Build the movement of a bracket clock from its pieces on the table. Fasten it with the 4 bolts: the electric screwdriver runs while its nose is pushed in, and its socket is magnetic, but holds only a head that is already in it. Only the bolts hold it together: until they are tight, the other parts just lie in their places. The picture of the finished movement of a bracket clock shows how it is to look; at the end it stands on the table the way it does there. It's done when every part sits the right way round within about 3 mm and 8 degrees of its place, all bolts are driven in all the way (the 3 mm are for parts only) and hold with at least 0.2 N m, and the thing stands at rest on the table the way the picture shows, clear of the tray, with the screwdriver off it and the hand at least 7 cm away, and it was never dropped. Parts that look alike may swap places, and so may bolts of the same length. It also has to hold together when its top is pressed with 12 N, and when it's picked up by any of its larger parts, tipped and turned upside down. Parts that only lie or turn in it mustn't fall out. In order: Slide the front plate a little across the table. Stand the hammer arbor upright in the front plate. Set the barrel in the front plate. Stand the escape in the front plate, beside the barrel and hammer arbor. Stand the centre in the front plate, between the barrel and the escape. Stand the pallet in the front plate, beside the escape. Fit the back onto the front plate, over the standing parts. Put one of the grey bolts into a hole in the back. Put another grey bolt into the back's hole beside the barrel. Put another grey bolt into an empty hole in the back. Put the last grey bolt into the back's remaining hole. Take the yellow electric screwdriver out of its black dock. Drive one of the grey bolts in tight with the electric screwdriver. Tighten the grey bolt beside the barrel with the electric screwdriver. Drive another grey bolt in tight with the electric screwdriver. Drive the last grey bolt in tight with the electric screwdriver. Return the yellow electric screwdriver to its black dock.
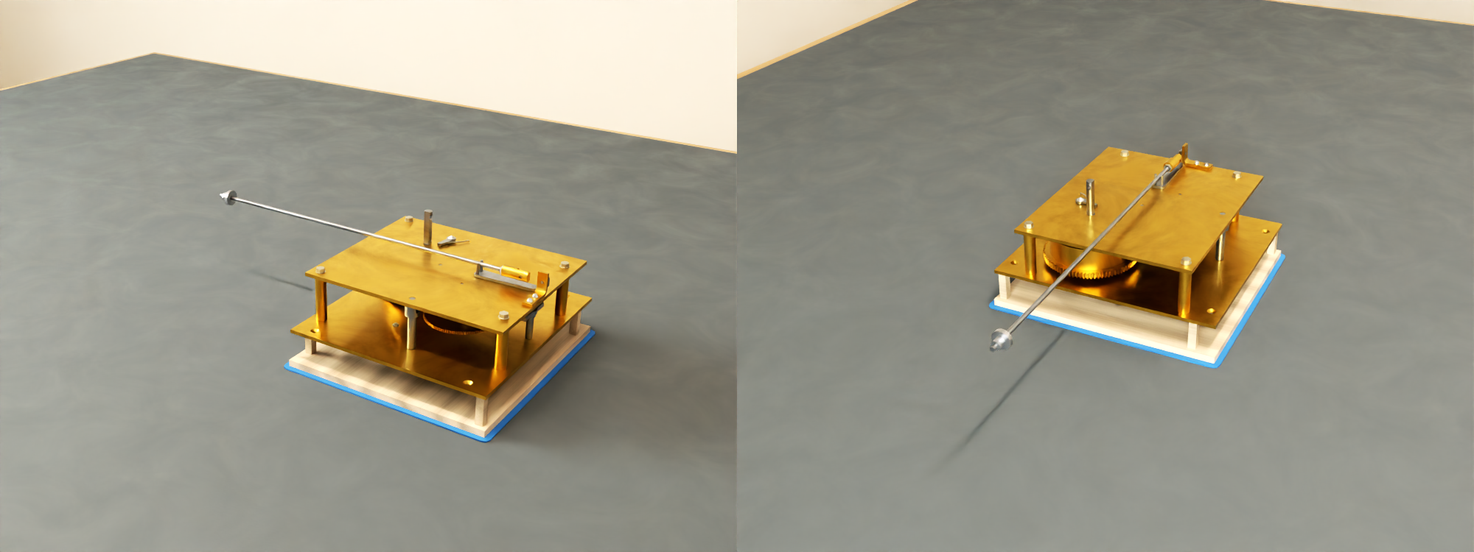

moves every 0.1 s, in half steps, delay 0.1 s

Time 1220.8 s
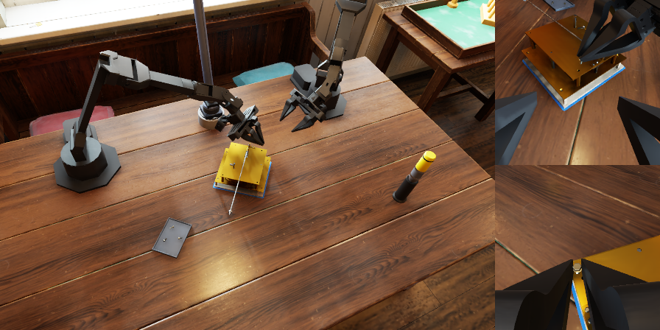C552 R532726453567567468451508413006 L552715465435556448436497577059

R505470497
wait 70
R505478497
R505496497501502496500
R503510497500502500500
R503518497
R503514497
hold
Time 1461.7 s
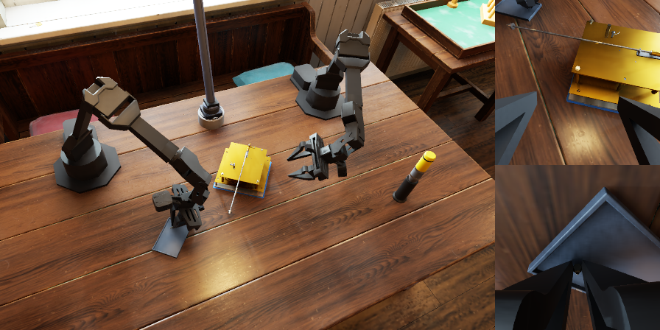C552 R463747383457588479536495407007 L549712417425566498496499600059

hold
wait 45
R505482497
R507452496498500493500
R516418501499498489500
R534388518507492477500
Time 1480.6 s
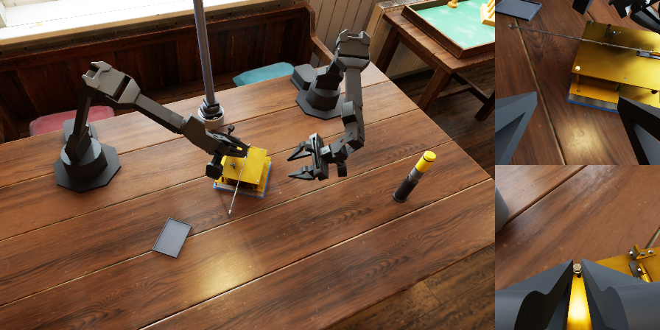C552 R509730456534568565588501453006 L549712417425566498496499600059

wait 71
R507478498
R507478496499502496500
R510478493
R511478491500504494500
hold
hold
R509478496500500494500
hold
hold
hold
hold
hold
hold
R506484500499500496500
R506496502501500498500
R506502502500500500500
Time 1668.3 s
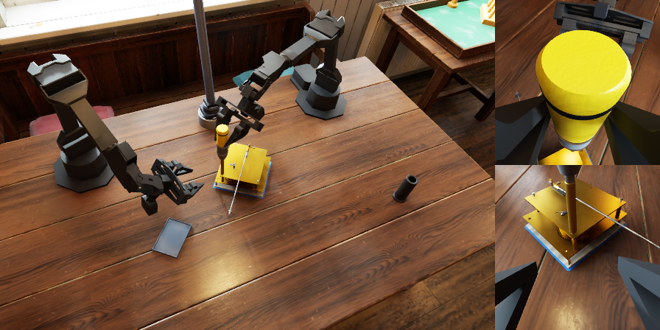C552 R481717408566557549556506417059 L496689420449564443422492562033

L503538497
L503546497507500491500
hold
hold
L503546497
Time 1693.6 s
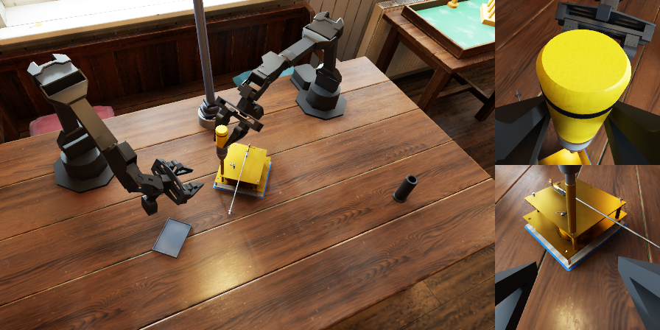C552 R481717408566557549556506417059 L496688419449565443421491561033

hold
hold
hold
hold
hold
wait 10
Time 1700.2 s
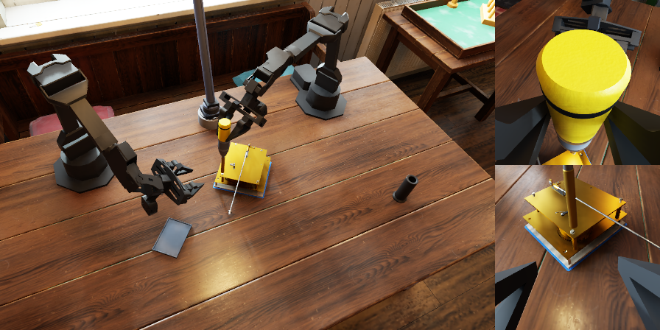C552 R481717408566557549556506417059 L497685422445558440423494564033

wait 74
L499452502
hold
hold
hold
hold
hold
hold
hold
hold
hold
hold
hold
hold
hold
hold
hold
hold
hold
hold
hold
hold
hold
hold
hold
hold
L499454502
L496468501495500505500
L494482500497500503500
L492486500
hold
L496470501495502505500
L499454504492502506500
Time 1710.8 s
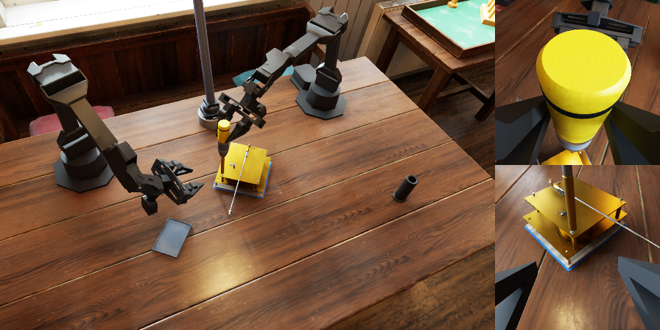C552 R481717408566557549556506417059 L497686422446559440423494564033

L499450504
L499450502491500508500
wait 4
L500458500492500506500
L499472498495500505500
L497480495497500503500
L495486495
L495486495
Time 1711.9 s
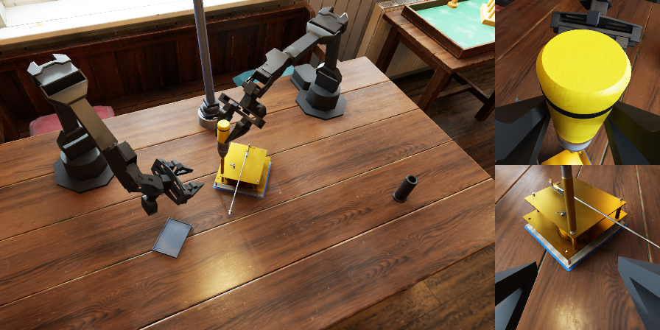C552 R481717408566557549556506417059 L497687422446560441424494564033

hold
hold
hold
hold
hold
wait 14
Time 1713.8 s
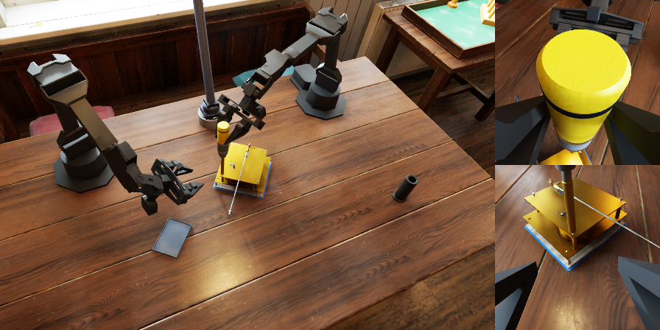C552 R481717408566557549556506417059 L497688422446560441424494564033

hold
hold
hold
hold
hold
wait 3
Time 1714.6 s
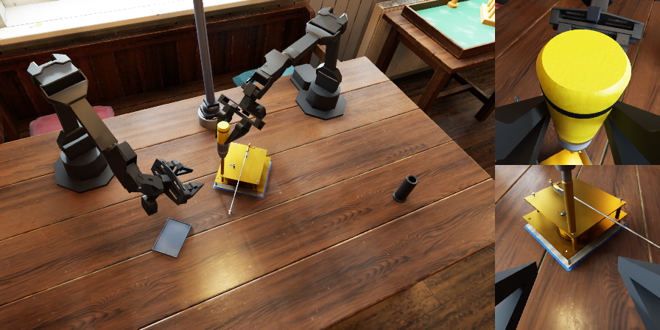C552 R481717408566557549556506417059 L497688422446560441424494564033

hold
hold
hold
hold
hold
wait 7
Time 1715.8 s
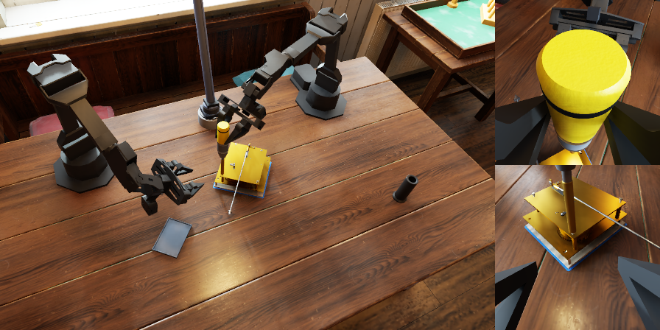C552 R481717408566557549556506417059 L497688422446560441424494564033

hold
hold
hold
hold
hold
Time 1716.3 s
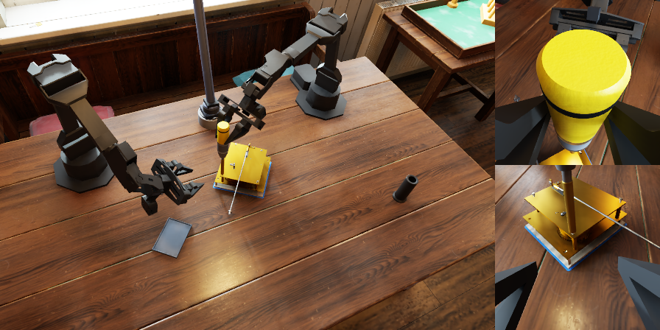C552 R481717408566557549556506417059 L497688422446560441424494564033

hold
hold
hold
hold
hold
hold
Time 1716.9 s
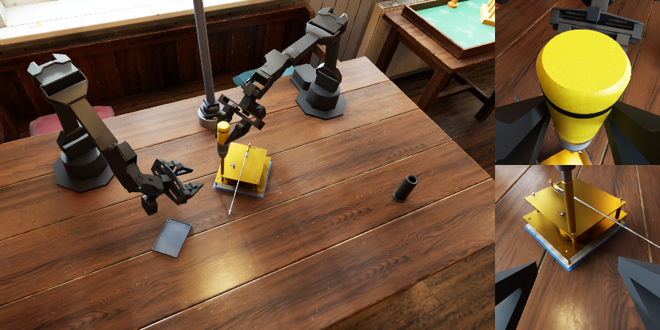C552 R481717408566557549556506417059 L497688422446560441424494564033

hold
hold
hold
hold
hold
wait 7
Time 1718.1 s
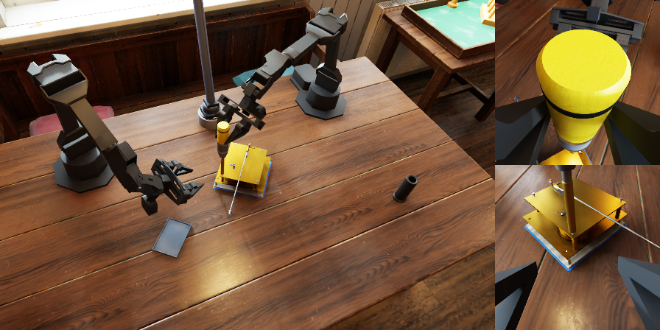C552 R481717408566557549556506417059 L497688422446560441424494564033

hold
hold
hold
hold
hold
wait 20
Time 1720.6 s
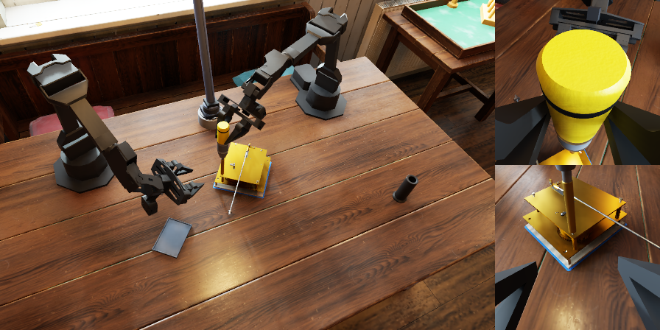C552 R481717408566557549556506417059 L497688422446560441424494564033

hold
hold
hold
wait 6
L500476494
L502476494
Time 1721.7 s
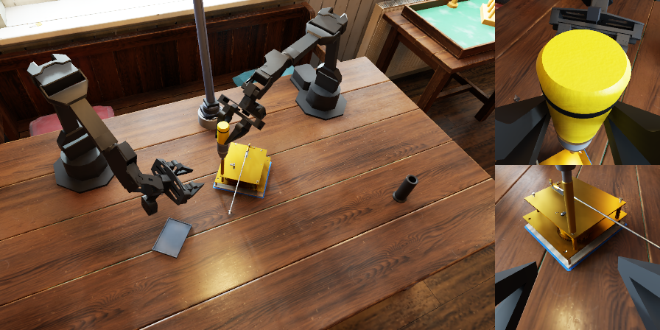C552 R481717408566557549556506417059 L497688422446560441424494564033

L502476492495498503500
L504478493
hold
L504480495
hold
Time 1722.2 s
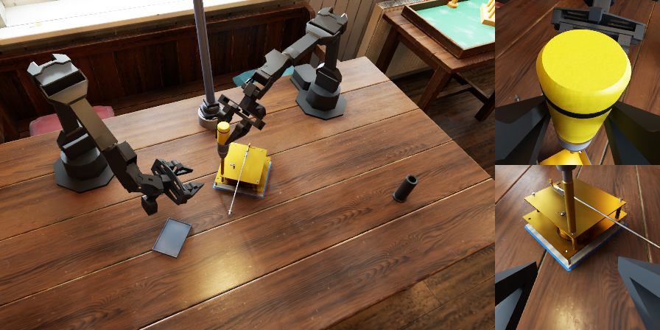C552 R481717408566557549556506417059 L497688422446560441423493563033

hold
hold
hold
hold
hold
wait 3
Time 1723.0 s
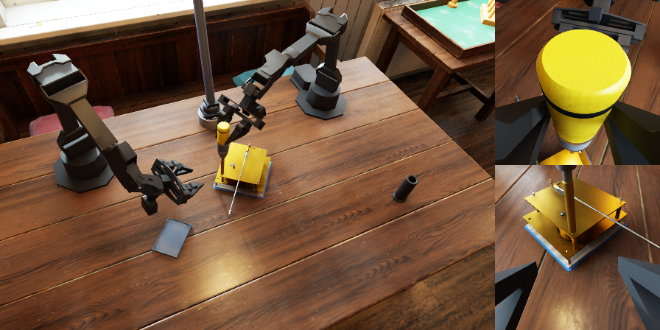C552 R481717408566557549556506417059 L497688422446560441423493563033

hold
hold
hold
hold
hold
hold
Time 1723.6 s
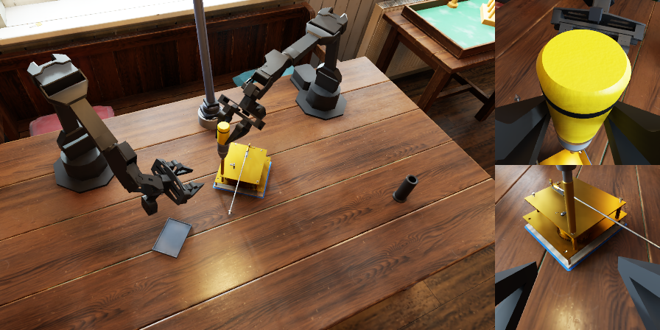C552 R481717408566557549556506417059 L497688422446560441423493563033

hold
hold
hold
hold
hold
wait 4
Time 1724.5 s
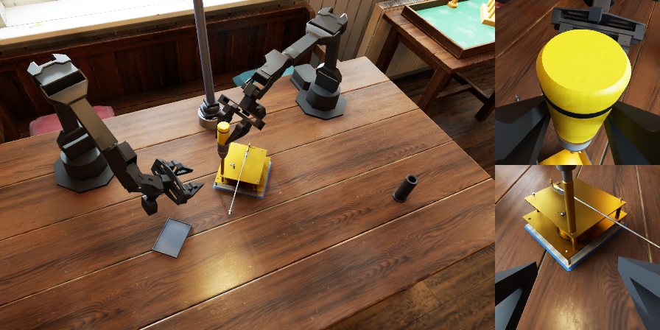C552 R481717408566557549556506417059 L497688422446560441423493563033

hold
hold
hold
hold
hold
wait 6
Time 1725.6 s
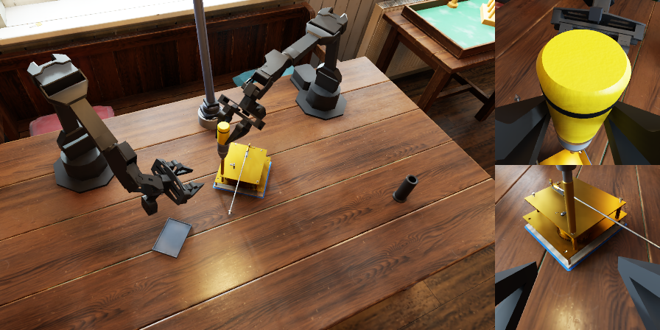C552 R481717408566557549556506417059 L497688422446560441423493563033

hold
hold
hold
hold
hold
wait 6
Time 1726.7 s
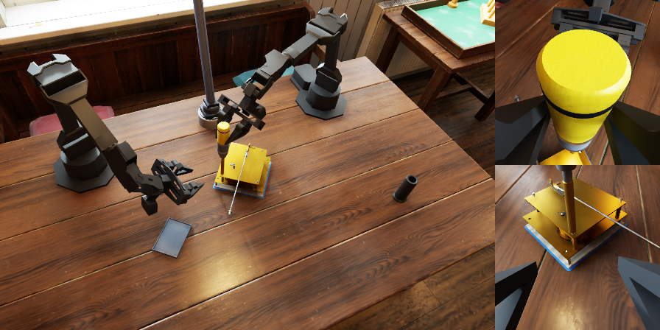C552 R481717408566557549556506417059 L497688422446560441423493563033

hold
hold
hold
hold
hold
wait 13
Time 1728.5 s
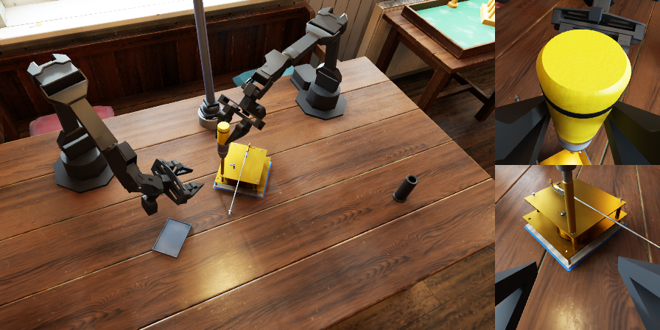C552 R481717408566557549556506417059 L497688422446560441423493563033

hold
hold
hold
hold
hold
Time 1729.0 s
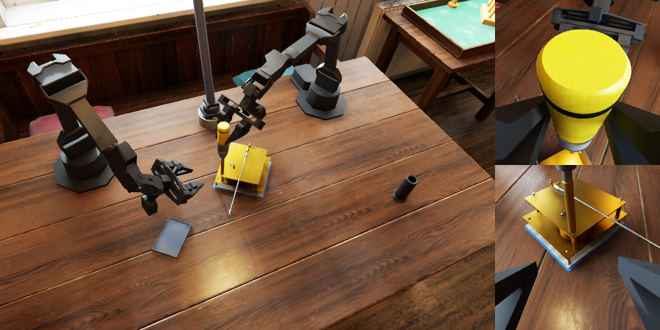C552 R481717408566557549556506417059 L497688422446560441423493563033

hold
hold
hold
hold
hold
hold
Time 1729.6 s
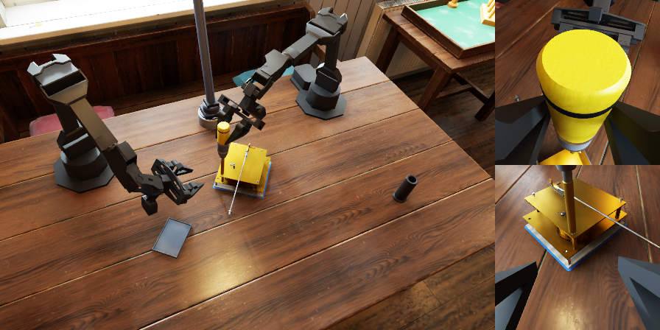C552 R481717408566557549556506417059 L497688422446560441423493563033

hold
hold
hold
hold
hold
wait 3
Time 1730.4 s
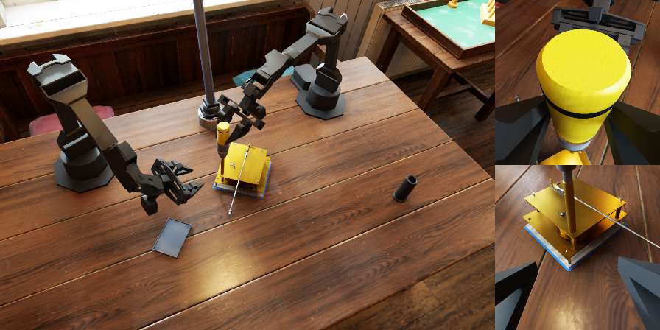C552 R481717408566557549556506417059 L497688422446560441423493563033

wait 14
L504476493
L504474493495500505500
hold
L505474491493498502500
L505474489
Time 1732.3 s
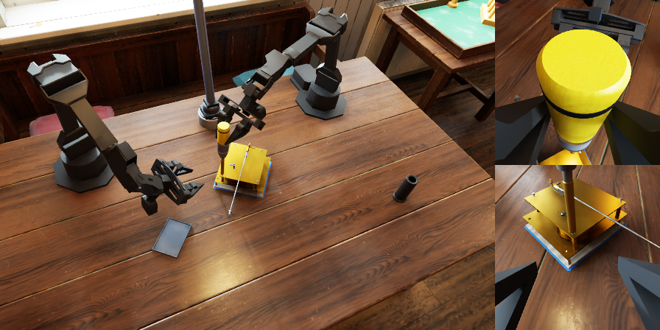C552 R481717408566557549556506417059 L497688422446560441423493564033

L508474488
hold
hold
hold
hold
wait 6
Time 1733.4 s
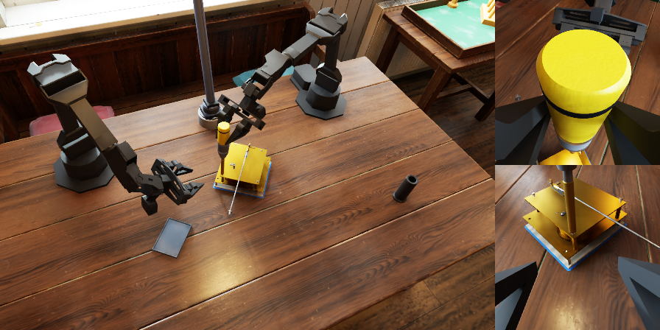C552 R481717408566557549556506417059 L497688422446560441422493563033

hold
hold
hold
hold
hold
hold
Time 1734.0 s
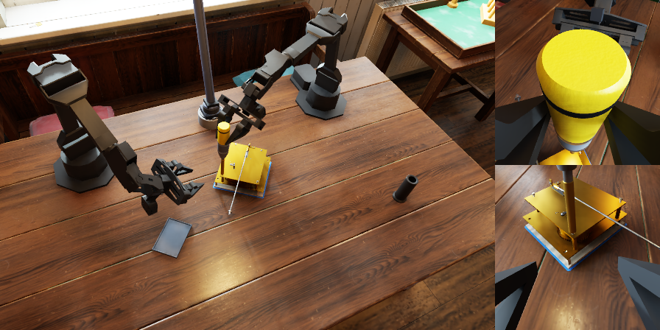C552 R481717408566557549556506417059 L497688422446560441422493563033

hold
hold
hold
hold
hold
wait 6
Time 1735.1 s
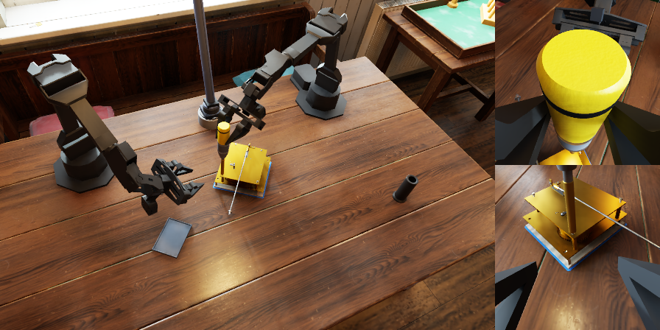C552 R481717408566557549556506417059 L497688422446560441422493563033

hold
hold
hold
hold
hold
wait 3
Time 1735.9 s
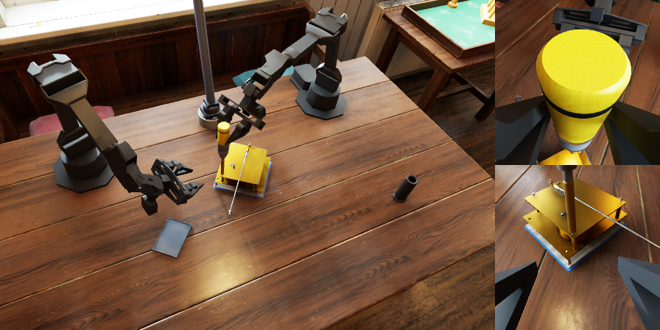C552 R481717408566557549556506417059 L497688422446560441422493563033

hold
hold
hold
hold
hold
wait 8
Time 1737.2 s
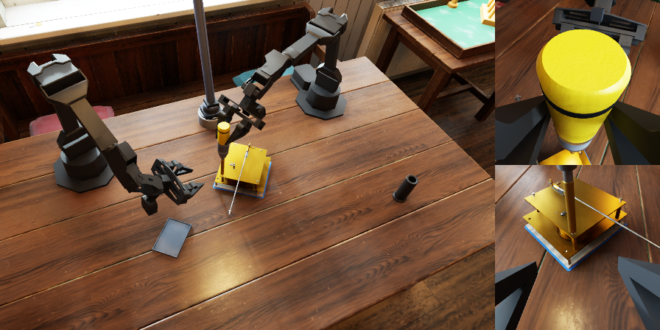C552 R481717408566557549556506417059 L497688422446560441422493563033

hold
hold
hold
hold
hold
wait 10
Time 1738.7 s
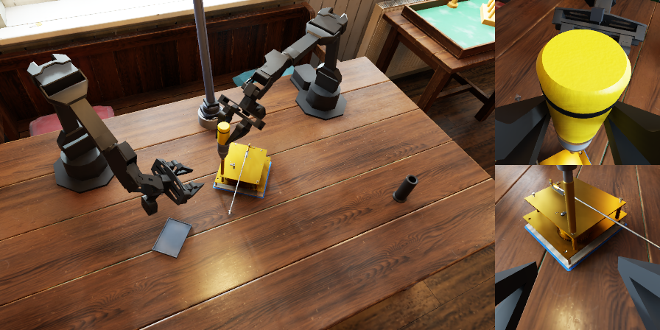C552 R481717408566557549556506417059 L497688422446560441422493563033

hold
hold
hold
hold
hold
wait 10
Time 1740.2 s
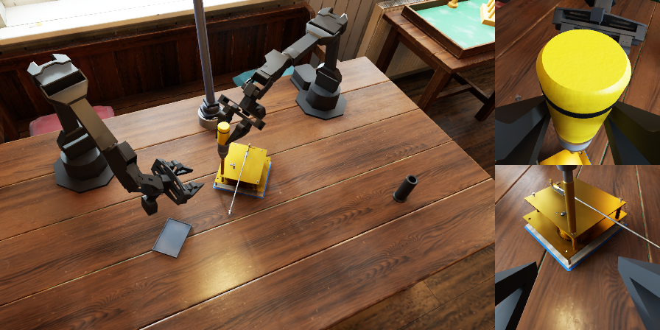C552 R481717408566557549556506417059 L497688422446560441422493563033

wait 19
L505472491
L504470495493500504500
L501472496495500505500
L501480498497500503500
L502490499498500501500
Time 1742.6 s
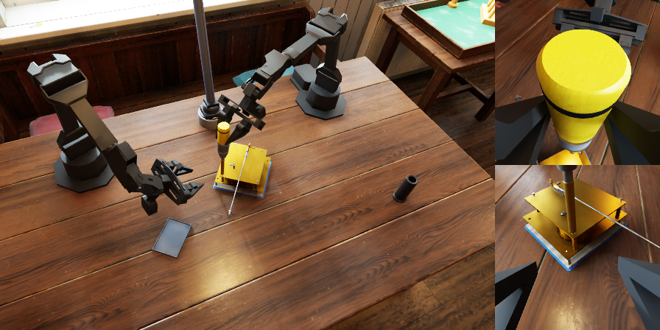C552 R481717408566557549556506417059 L497688422446560441422493563033

L503500497498500499500
L504510495501500498500
L504518495501500496500
L504526493502500494500
L506532493502500492500
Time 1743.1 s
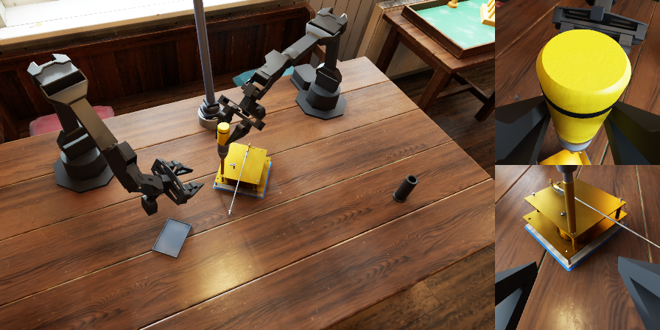C552 R481717408566557549556506417059 L497688422446560441423493563033

L509534492503500490500
L509534492
L509534492503502490500
L511534491501502490500
L512534489
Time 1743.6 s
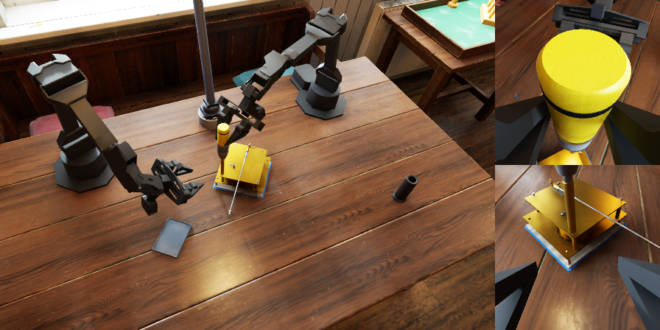C552 R481717408566557549556506417059 L497689422447561441422493562033

L512534489501502488500
L514534487
L514536487499502487500
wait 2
L516536486
hold
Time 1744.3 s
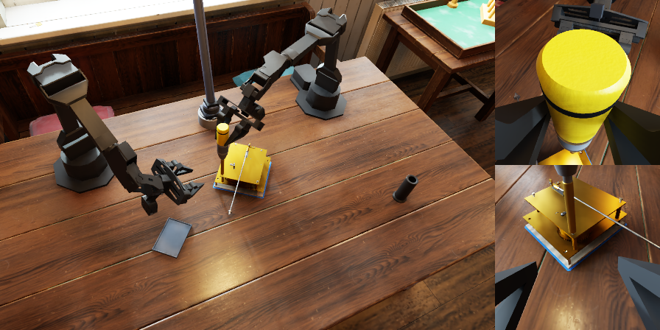C552 R481717408566557549556506417059 L496689422447561441422494563033

hold
hold
hold
hold
hold
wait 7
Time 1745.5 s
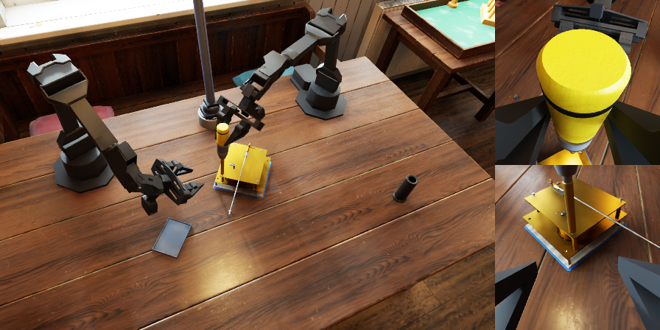C552 R481717408566557549556506417059 L496689422447561441423494563033

hold
hold
hold
hold
hold
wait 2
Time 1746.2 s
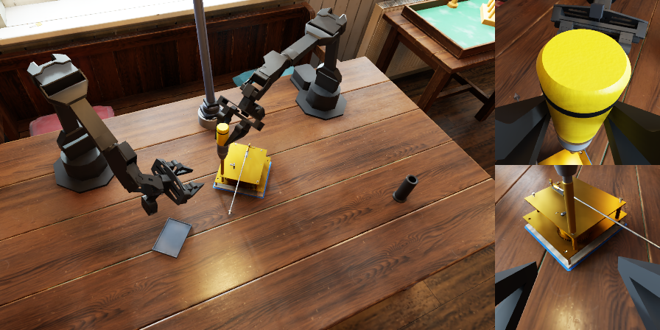C552 R481717408566557549556506417059 L496689422447561441423494563033

hold
hold
hold
hold
hold
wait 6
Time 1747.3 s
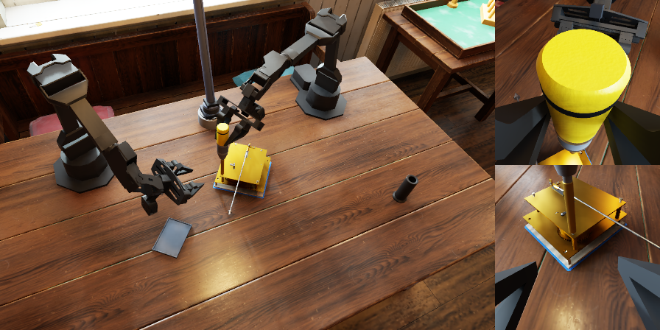C552 R481717408566557549556506417059 L496689422447561441423494563033

hold
hold
hold
hold
hold
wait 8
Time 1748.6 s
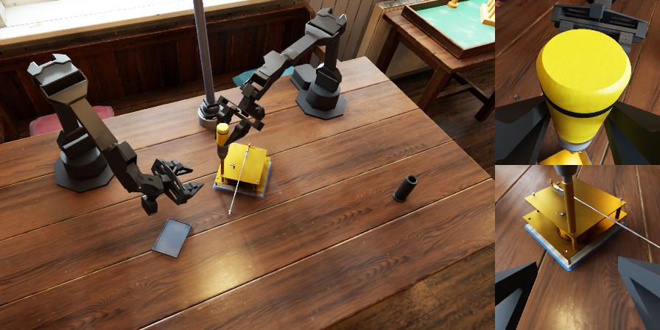C552 R481717408566557549556506417059 L496689422447561441423494563033

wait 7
L514524487500502492500
L504500493496500499500
L499482496495500503500
L499480498
L499480498
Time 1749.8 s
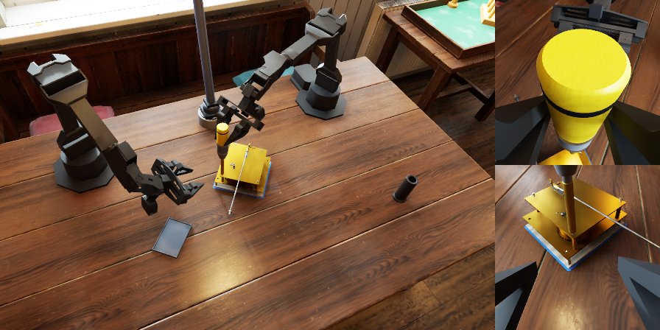C552 R481717408566557549556506417059 L496689422447560441423494563033

hold
hold
hold
hold
hold
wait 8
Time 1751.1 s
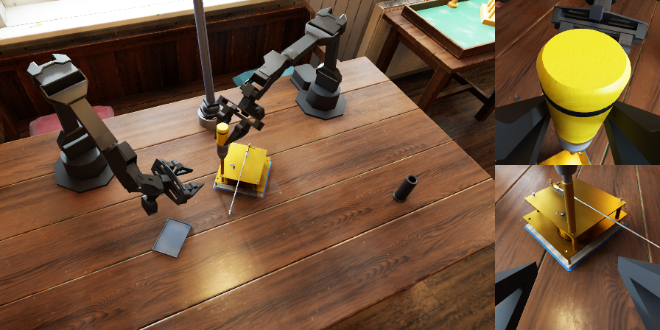C552 R481717408566557549556506417059 L496688422447560440422494563033

hold
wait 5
L499482498497500503500
hold
hold
hold
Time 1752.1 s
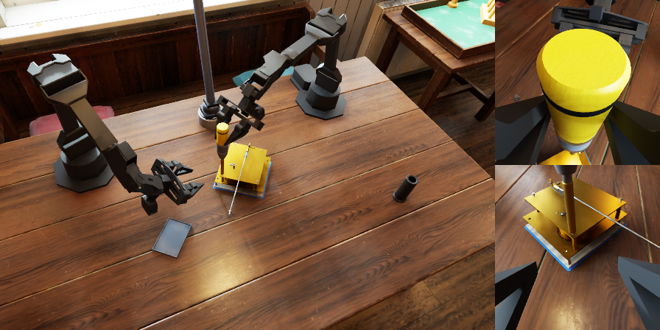C552 R481717408566557549556506417059 L496688422447560440422494563033

hold
hold
hold
hold
hold
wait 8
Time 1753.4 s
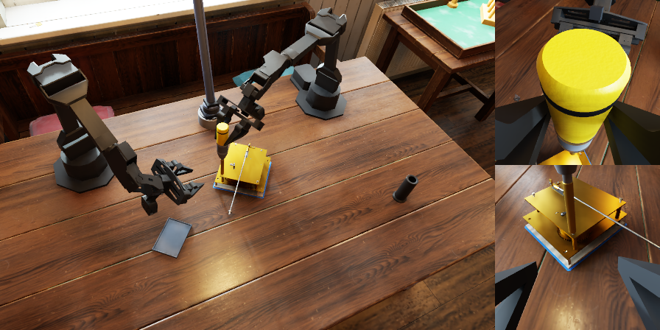C552 R481717408566557549556506417059 L496688422447560440422494563033

hold
hold
hold
hold
hold
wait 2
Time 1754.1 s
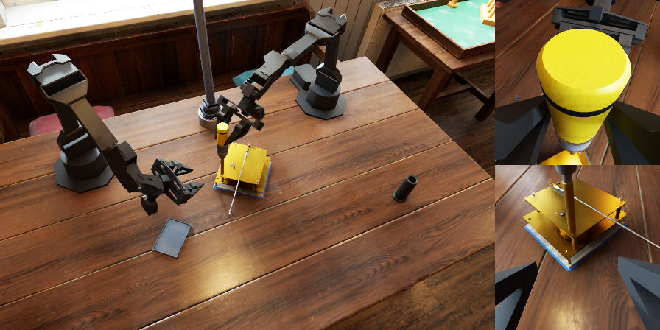C552 R481717408566557549556506417059 L496688422447560440422494563033

hold
hold
hold
hold
hold
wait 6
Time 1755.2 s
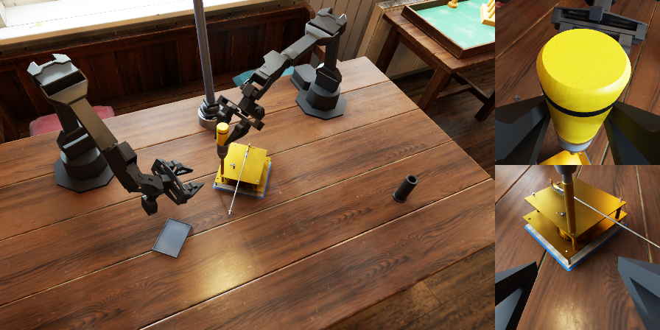C552 R481717408566557549556506417059 L496688422447560440422494563033

hold
hold
hold
hold
hold
